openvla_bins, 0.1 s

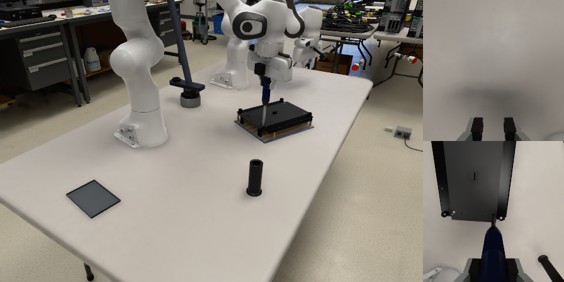R 203 -208 1115, 0 86 51, 55 42 -72, 29. L 503 -403 1618, 1 86 51, -79 32 -52, 24. Camera 1375, -1 -86 -51

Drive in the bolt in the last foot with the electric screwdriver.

128 127 128 128 128 128 0 128 128 128 128 128 128 78
